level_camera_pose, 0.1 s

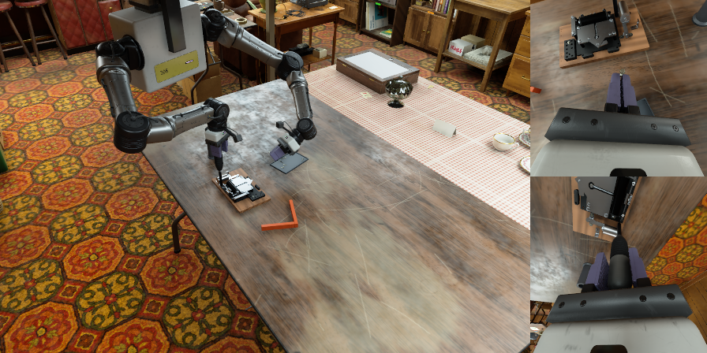R -192 897 1312, -1 100 0, -48 0 -88, 32. L 15 998 1417, -78 50 -37, -27 26 93, 2. Base. Camera 1083, -1 62 79, 100 2 0
R452724578499600500452500412032 L504750604422550463473526593002 B500500500

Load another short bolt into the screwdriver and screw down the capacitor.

R452725578499600500452500412000 L503750604419546463472524593000
